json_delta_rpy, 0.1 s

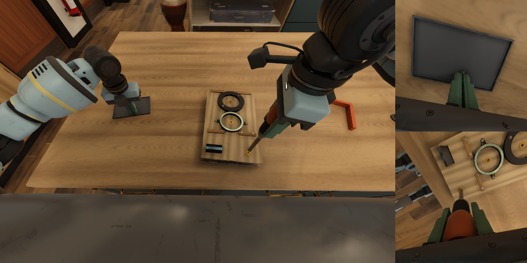R 384 -163 189, 0 3 -100, 97 -26 0, 37. L 561 263 15, 1 0 -100, 19 -98 1, 2. Base. Camera 207 1 452, 51 1 -86, 1 -100 0

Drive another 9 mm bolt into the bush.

{"right": {"position": {"x": 0.0, "y": 1.0, "z": 2.1}, "grip": 0.00}, "left": {"grip": 0.00}}
